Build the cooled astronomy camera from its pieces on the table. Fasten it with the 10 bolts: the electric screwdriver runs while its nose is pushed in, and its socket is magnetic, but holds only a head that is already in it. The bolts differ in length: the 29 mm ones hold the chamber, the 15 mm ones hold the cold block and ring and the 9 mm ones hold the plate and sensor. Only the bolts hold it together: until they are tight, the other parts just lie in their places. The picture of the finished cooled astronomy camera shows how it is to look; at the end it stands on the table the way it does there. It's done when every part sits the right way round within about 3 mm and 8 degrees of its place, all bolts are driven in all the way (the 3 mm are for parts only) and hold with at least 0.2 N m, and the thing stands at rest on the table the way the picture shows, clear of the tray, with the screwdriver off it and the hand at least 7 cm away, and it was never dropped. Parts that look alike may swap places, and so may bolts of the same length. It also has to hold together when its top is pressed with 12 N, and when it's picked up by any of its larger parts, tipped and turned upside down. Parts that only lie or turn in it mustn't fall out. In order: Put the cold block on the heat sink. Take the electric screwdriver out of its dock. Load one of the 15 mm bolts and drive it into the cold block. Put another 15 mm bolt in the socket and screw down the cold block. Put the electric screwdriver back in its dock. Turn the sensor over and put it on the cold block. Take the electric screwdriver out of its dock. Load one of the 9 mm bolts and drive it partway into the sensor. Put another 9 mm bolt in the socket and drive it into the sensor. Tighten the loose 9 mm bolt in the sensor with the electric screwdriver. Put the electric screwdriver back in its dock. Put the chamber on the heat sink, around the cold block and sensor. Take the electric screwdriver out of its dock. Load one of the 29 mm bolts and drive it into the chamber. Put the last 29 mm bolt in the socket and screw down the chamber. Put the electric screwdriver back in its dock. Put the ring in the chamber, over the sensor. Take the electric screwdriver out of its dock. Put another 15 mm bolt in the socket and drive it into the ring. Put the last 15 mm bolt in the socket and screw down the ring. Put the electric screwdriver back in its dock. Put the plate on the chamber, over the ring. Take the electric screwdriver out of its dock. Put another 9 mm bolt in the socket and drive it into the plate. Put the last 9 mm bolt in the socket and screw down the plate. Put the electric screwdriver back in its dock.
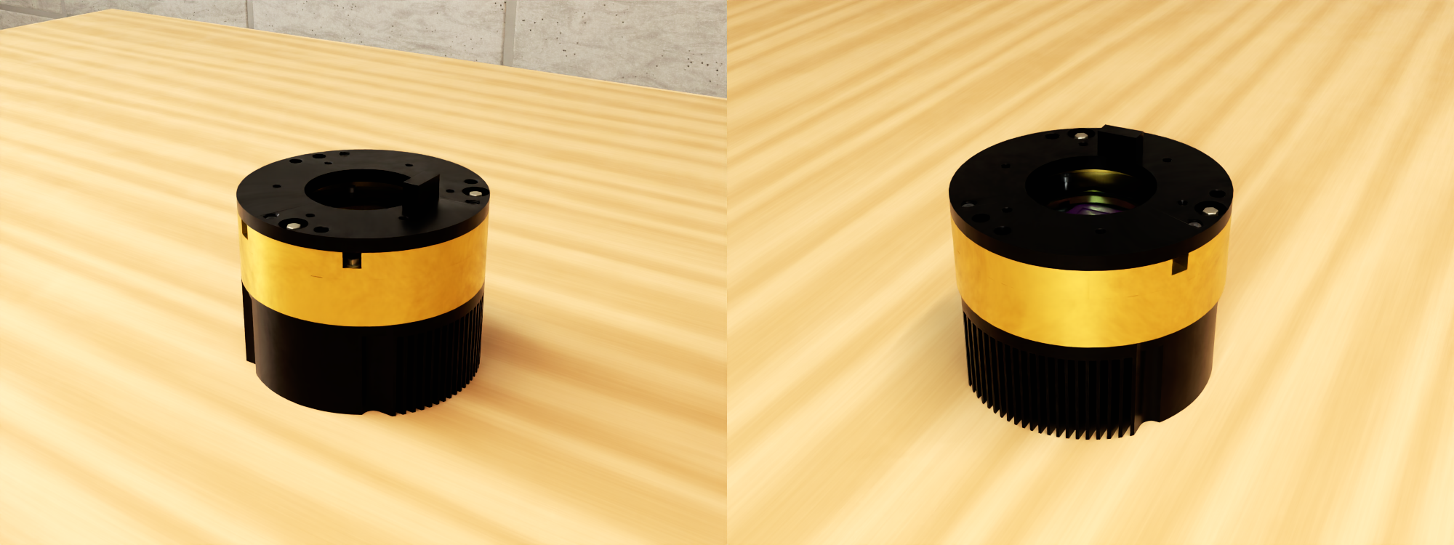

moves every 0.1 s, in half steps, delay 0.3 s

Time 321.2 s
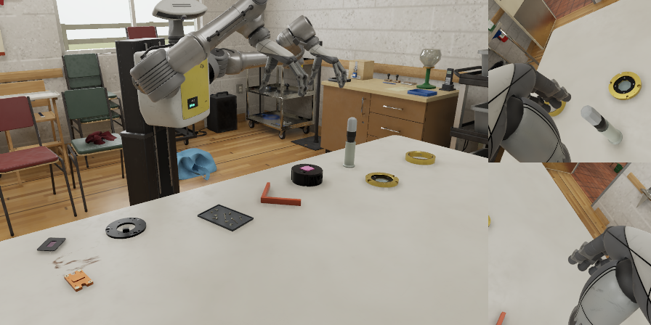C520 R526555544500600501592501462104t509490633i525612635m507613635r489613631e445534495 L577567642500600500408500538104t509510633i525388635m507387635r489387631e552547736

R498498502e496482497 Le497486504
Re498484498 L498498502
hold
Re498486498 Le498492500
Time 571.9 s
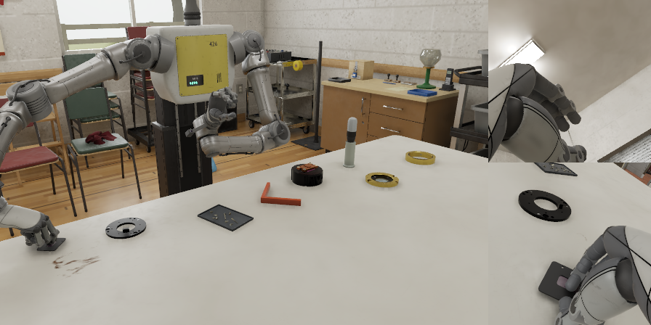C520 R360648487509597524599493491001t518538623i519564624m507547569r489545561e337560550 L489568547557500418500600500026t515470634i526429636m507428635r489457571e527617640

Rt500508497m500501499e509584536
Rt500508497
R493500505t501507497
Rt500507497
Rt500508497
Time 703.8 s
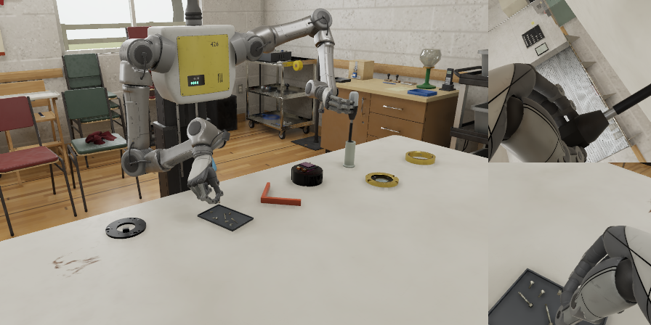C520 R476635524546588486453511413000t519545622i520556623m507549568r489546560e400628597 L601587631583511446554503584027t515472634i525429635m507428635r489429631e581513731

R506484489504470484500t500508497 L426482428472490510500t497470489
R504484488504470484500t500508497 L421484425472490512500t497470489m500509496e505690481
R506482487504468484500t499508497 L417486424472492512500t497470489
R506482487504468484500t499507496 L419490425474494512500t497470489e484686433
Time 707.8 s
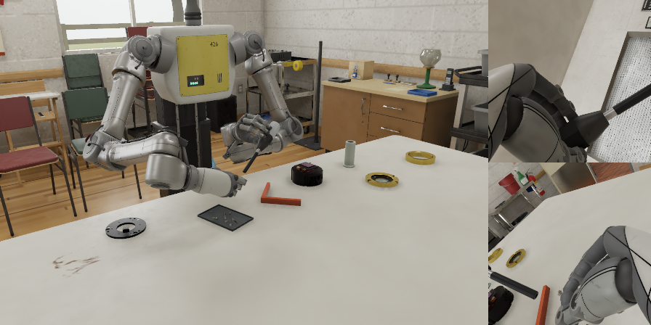C520 R491612511537540584589510456000t519545622i520556623m507549568r489546560e390599544 L514591543574515434531579553027t515473634i524429635m507429635r489430632e542617654

Rt497508496 Lt497469489
Rt497507496 Lt497469489
Rt497507497 Lt497469489
Rt497507497 Lt497469489i499516495
Rt497507497 Lt497469489
Rt497508496 L498494500501500496500t497469489r500505498
Rt497508496 L493488495501500492500t497469489
Rt497507496 L483480489504502484500t497469489
Rt497507497 L476474482508504477500t497469489
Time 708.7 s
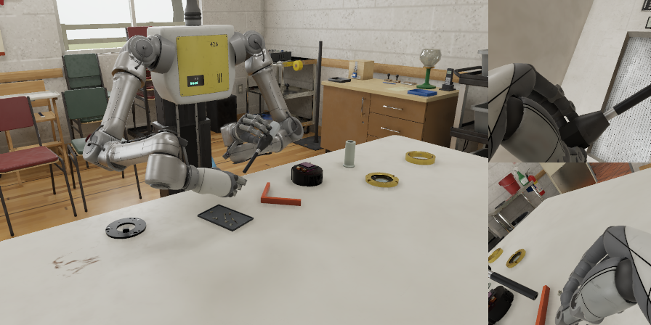C520 R491612511537540584589510456000t519545622i520556623m507549568r489546560e390599544 L514591543574515434532579553027t515473634i525430635m507429635r489430632e542617654

Rt497507497 L471470477508506473500t497469489e512480461
Rt497507497 L470466473509506471500t497469489
Rt497508496 L472470473508506473500t497469489
Rt497508496 L475478478508506477500t497469489
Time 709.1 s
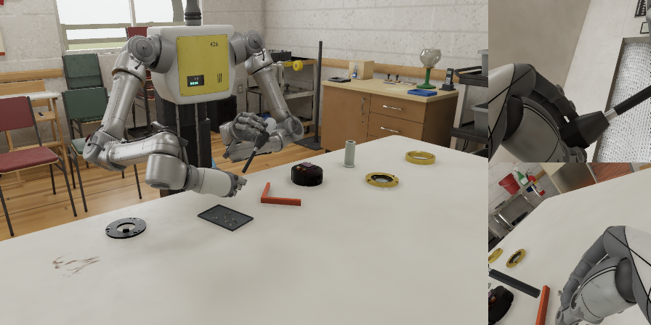C520 R491612511537540584589510456000t519545622i520556623m507549568r489546560e390599544 L510587539574507433543572555027t515473634i525430635m507429635r489430631e543615648

Rt497507497 L482488483504504484500t497469489
Rt497507497 L488498488504502490500t497469489
Rt497507497 L493502493t497469489
Rt497508496 L498502500t497469489
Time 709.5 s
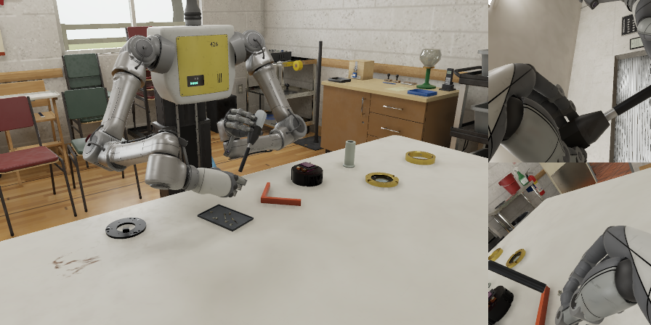C520 R491612511537540584589510456000t519545622i520556623m507549568r489546560e390599544 L505582534572499431556560557027t515473634i525430635m507429635r489430631e544612642

Rt497508496 L500500502t496469489
Rt497507496 Lt496469489
Rt497507497 Lt496469489
R500496502t497507497 Lt496469489
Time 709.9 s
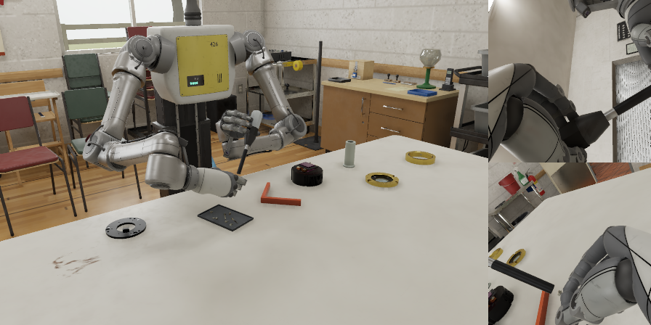C520 R491612511537540584589510456000t519545622i520556623m507549568r489546560e390599544 L503582531572497430559557558027t515473634i525430635m507429635r489430631e543612640

Rt497507497 Lt496469489
Rt497508496 Lt496469489
Rt497508496 Lt496469489
Rt497507497 Lt496469489
Rt497507497 Lt496469489
Rt497507497 Lt496469489
Rt497508496 Lt496469489
Rt497508496 Lt496469489
Rt497507496 Lt496469489
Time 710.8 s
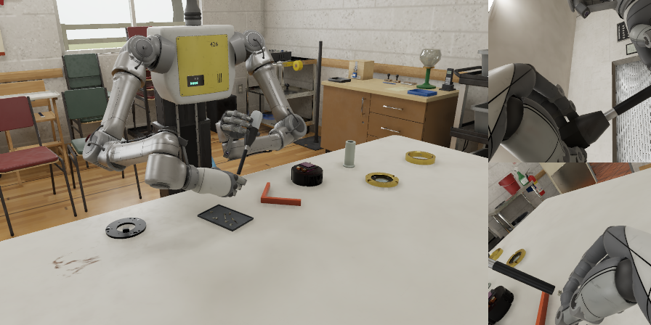C520 R491612511537540584589510456000t519545622i520556623m507549568r489546560e390599544 L503582531572497430559557558027t515473634i525430635m507429635r489430631e543612640

Rt497507497 Lt496469489
Rt497507497 Lt496469489
Rt497507497 L500498500t496469489
Rt497508496 L498500500t496469489r501505498
Rt497508496 L498500500t496469489
Rt497507497 Lt496469489
Rt497507497 L500498500t496469489r500504499
Rt497507497 L498500500t496469489
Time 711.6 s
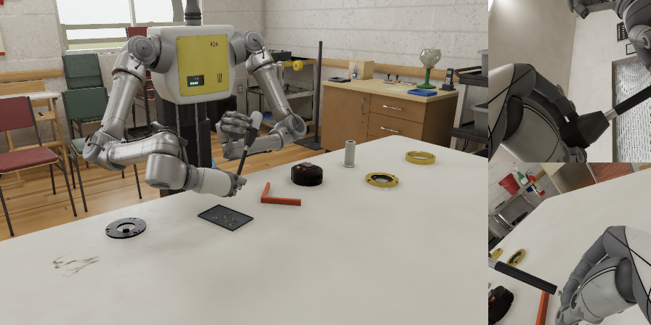C520 R491612511537540584589510456000t519545622i520556623m507549568r489546560e390599544 L502583531572497430559557558027t515473634i525430635m507429635r489430631e543612640

Rt497508496 Lt496469489
Rt497507496 Lt496469489
Rt497507496 L499498504t496469489
Rt497507497 L499500504t496469489
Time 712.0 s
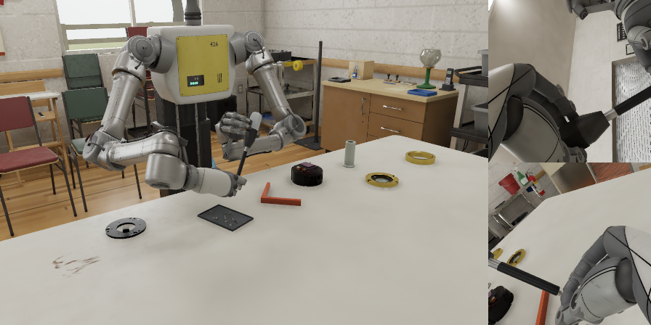C520 R491612511537540584589510456000t519545622i520556623m507549568r489546560e390599544 L502583530572497430559557558027t515473634i525430635m507429635r489430631e542612640

Rt497508497 Lt496469489
Rt497508497 L500498502t496469489
Rt497508497 Lt496469489
Rt497507496i501494497 Lt496469489
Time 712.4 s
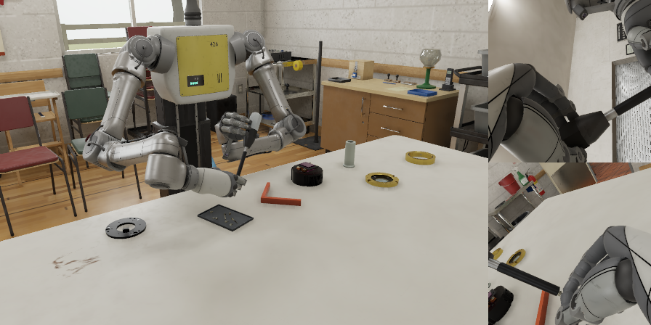C520 R491612511537540584589510456000t519545622i520556623m507549568r489546560e390599544 L502583530572497430559557558027t515473634i525430635m507429635r489430631e542612640

Rt497507496 Lt496469489
Rt497507496 Lt496469489
Rt497508497 Lt496469489
Rt497508497 Lt496469489
Rt497508497 Lt496469489
Rt497507496 Lt496469489
Rt497507496 Lt496469489
Rt497507496 Lt496469489
Rt497508497 Lt496469489
Rt497508497 Lt496469489
Rt497508497 L499496504t496469489
Rt497507496 Lt497469489
Rt497507496 L497494504t497469489
Rt497507496 L497494504t497469489
Rt497508497 L497496504t497469489
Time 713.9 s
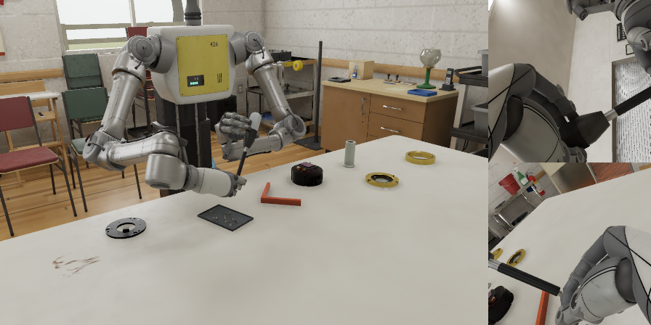C520 R491612511537540584589510456000t519545622i520556623m507549568r489546560e390599544 L502583530572497430559557558027t515473634i525430635m507429635r489430631e542612640

Rt497508497 Lt497469489
Rt497508497 Lt497469489
Rt497507496 L502498502t497469489
Rt497507496 Lt497469489
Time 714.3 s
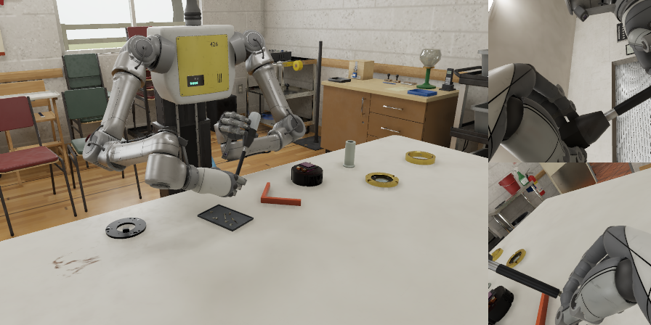C520 R491612511537540584589510456000t519545622i520556623m507549568r489546560e390599544 L501583530572497430559557558027t515473634i525430635m507429635r489429631e542612639

Rt497507497 Lt497469489
Rt497508497 Lt497469489
Rt497508497 Lt497469489
Rt497507497 Lt497469489
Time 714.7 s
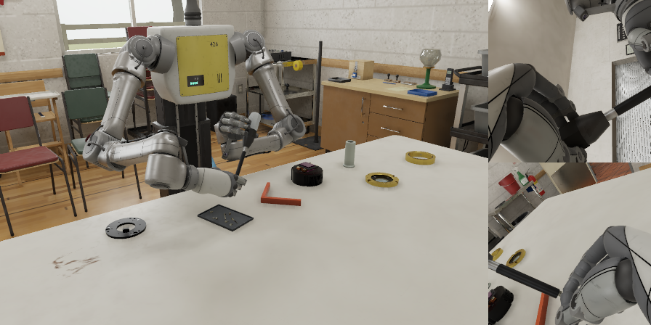C520 R491612511537540584589510456000t519545622i520556623m507549568r489546560e390599544 L501583530572497430559557558027t515473634i525430635m507429635r489429631e542612639

Rt497507497 Lt497469489
Rt497507497 Lt497469489
Rt497507496 Lt497469489
Rt497507497 Lt497469489
Rt497507497 Lt497469489
Rt497507497 Lt497469489
Rt497507497 Lt497469489
Rt497507497 L504498503t497469489
Rt497507497 Lt497469489
Rt497507497 L504498503t497469489
Rt497507497 Lt497469489
Rt497507497 L504498503t497469489
Rt497507497 Lt497469489
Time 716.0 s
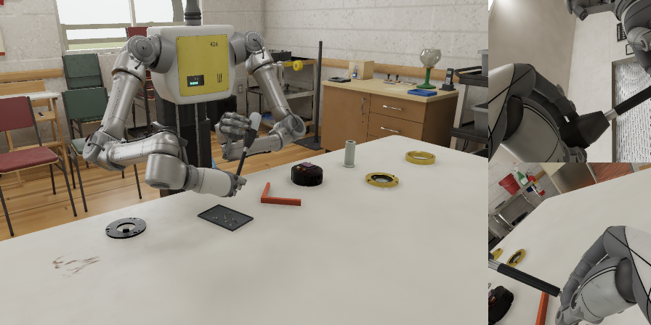C520 R491612511537540584589510456000t519545622i520556623m507549568r489546560e390599544 L502583530572497430559557558027t515473634i525430635m507429635r489430631e542612640

Rt497507497 L500498502t497469489
Rt497507497 L497496504t497469489
Rt497507497 Lt497469489
Rt497507497 Lt497469489
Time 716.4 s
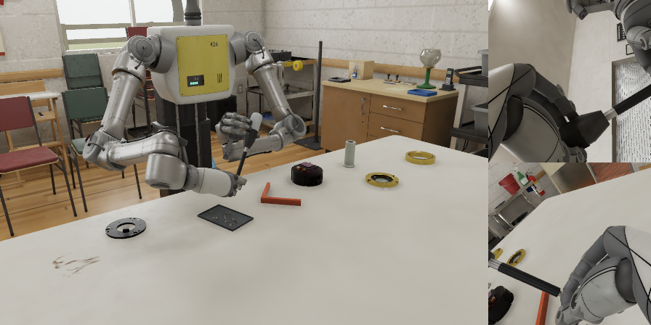C520 R491612511537540584589510456000t519545622i520556623m507549568r489546560e390599544 L502583530572497430559557558027t515473634i525430635m507429635r489430631e542612640

Rt497507497 Lt497469489
Rt497507497 Lt497469489
Rt497507497 Lt497469489
Rt497507497 Lt497469489
Rt497507497 Lt497469489
Rt497507497 Lt497469489
Rt497507497 Lt497469489
Rt497507497 Lt497469489
Rt497507497 Lt497469489
Rt497507497 Lt497469489
Rt497507497 L500498502t497469489
Rt497507497 Lt497469489
Rt497507497 L498500502t497469489
Rt497507497 Lt497469489
Rt497507497 Lt497469489
Rt497507497 Lt497469489
